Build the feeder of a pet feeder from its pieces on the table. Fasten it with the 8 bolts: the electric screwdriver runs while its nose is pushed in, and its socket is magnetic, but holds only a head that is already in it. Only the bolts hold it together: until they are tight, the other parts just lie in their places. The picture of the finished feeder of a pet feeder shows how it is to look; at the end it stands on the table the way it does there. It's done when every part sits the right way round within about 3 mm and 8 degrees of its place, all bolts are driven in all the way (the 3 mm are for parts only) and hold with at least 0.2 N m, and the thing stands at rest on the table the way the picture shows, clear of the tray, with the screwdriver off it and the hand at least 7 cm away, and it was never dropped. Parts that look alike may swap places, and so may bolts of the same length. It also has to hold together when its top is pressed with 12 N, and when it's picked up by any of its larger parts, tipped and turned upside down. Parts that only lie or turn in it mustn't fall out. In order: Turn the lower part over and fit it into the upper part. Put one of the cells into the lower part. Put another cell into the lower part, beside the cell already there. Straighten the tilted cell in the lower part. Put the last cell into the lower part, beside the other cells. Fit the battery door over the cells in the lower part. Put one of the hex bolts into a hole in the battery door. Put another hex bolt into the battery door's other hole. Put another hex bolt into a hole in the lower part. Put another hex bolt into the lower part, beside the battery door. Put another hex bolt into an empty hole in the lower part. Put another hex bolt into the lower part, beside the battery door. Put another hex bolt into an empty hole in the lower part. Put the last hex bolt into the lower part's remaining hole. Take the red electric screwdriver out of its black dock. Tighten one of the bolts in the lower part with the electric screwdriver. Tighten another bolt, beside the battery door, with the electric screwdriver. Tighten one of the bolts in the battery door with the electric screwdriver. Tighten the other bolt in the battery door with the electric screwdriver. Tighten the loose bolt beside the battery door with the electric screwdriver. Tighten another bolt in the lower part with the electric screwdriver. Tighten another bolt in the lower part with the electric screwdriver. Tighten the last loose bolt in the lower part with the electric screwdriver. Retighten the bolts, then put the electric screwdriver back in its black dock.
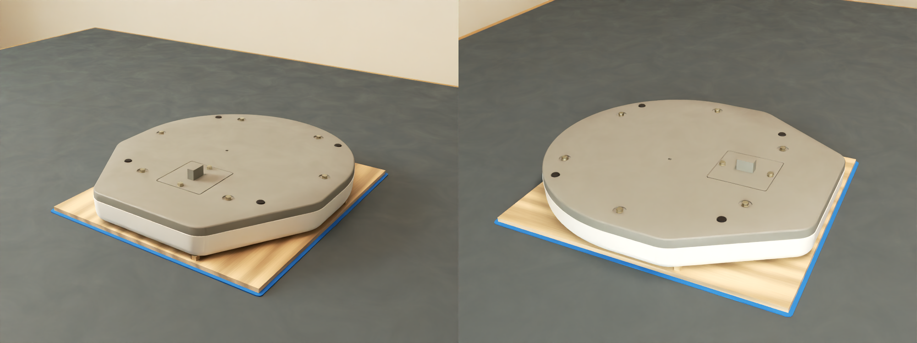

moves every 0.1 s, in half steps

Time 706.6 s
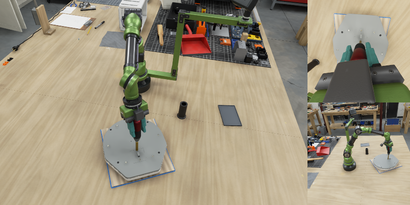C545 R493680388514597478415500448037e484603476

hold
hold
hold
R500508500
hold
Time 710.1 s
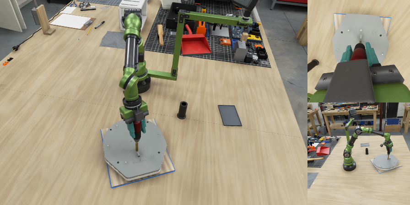C545 R493681388514596478415500448037e484603476

hold
hold
hold
hold
R500508500
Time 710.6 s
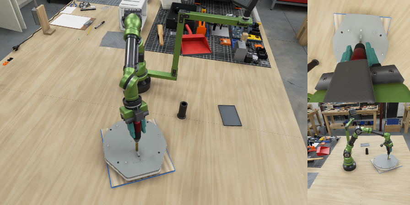C545 R493681388514596478415500448037e484603476

R500506500
R500502500
R500498500
R502490499
R503480495
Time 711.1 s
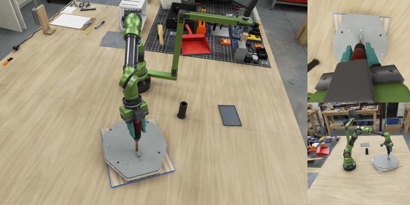C545 R493680388514597478415500448037e484603476

R508468481
R512464467
R514470455
R517480448
R514490457
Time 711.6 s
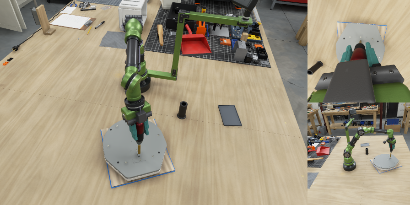C545 R496673379514597478415501448037e485608468

R508496472
R503498487
hold
hold
hold
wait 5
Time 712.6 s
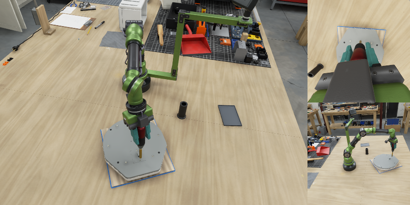C545 R497673375514596478415501448037e486610465

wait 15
R500500500
R498504501
R500512503
R501518507
R501522507
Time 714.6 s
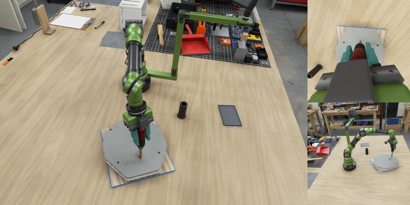C545 R497676376514596478415500448037e486610466

R501516504
R498512501
R500508500
R500506500
R500504500
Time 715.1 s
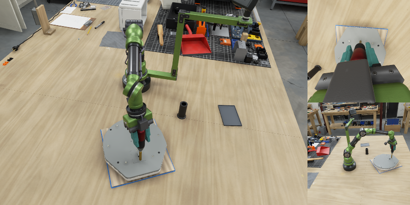C545 R497679376514596478415500448037e486610466

R499506498
hold
R499506498
R500502500
R499504498
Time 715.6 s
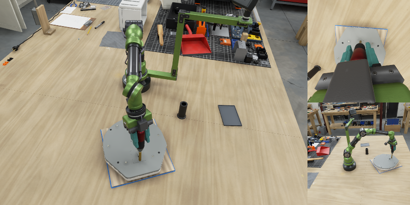C545 R497679376514597478415500448037e486610465

R499506498
R500508500
R501510502
hold
hold
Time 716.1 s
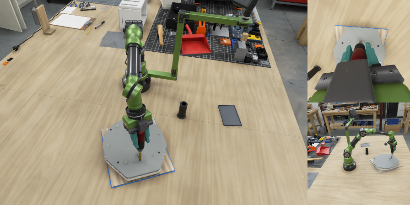C545 R497680376514596478415500448037e486610465

hold
hold
hold
hold
hold
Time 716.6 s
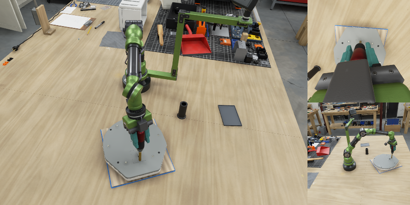C545 R497680376514596478415500448037e486610465

R501508502
R500510500
hold
R500510500
hold
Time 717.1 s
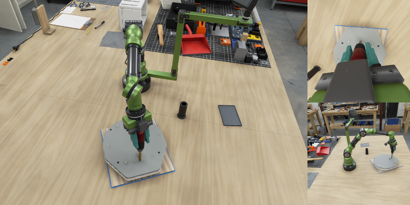C545 R497680376514596478415500448037e486610465

hold
hold
R502510499
hold
hold
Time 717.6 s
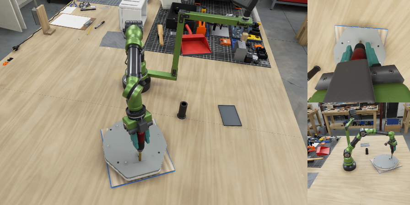C545 R497681376514597478415500448037e486611465

R501508502
hold
R500508500
hold
R501510502
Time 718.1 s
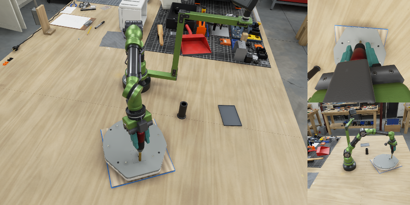C545 R497681376514596478415500448037e486611465

R501510502
hold
hold
hold
R500510500
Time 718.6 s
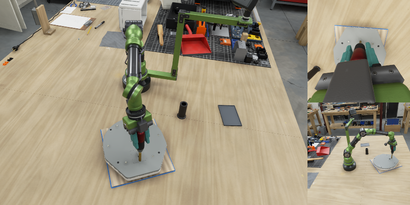C545 R497681376514596477415500448037e486610465

hold
hold
hold
hold
hold
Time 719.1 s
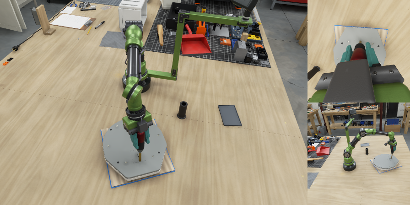C545 R497681376514596478415500448037e486611465

hold
hold
hold
hold
hold
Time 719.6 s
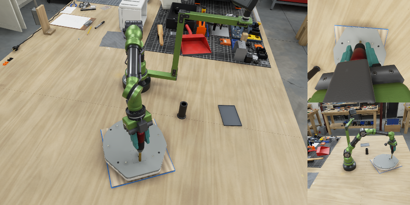C545 R497681376514596478415500448037e486611465

hold
hold
hold
hold
hold
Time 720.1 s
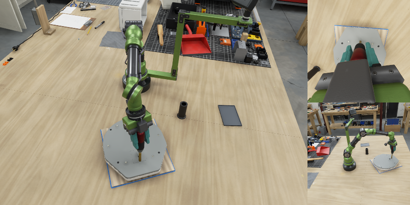C545 R497681376514596478415500448037e486611465

hold
hold
hold
hold
hold
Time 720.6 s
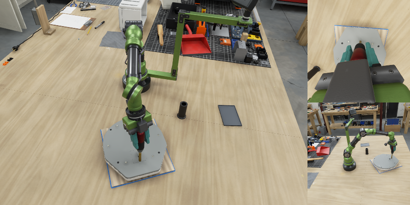C545 R497681376514596478415500448037e486611465

hold
hold
hold
hold
hold
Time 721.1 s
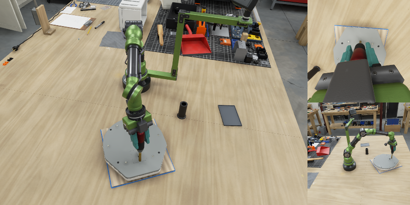C545 R497681376514596478415500448037e486611465

hold
hold
hold
hold
hold
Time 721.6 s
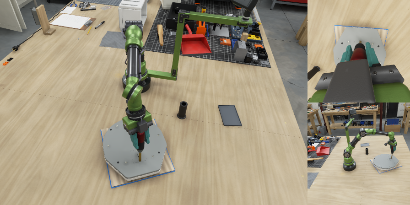C545 R497681376514596478415500448037e486611465

hold
hold
hold
hold
hold
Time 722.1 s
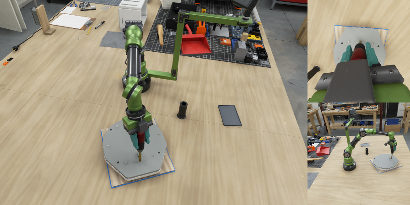C545 R497681376514596478415500448037e486611465

hold
hold
hold
hold
hold
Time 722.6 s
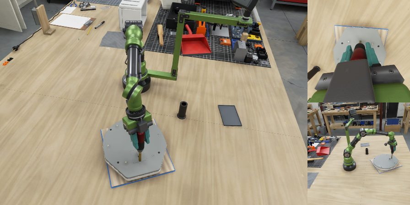C545 R497681376514596478415500448037e486611465

hold
hold
hold
hold
hold
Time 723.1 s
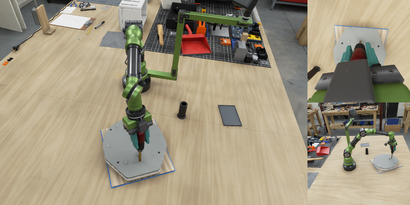C545 R497681376514596478415500448037e486611465

hold
hold
hold
hold
hold
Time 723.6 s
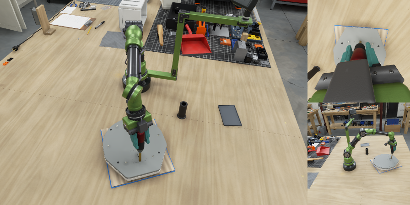C545 R497681376514596478415500448037e486611465

hold
hold
hold
hold
hold
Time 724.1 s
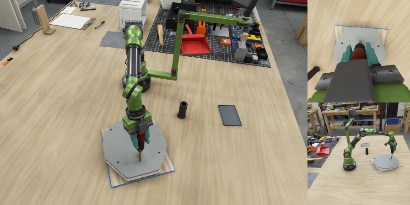C545 R497681376514596478415500448037e486611465

R500506500
R500502500
R498496501
R498486501
R493478501
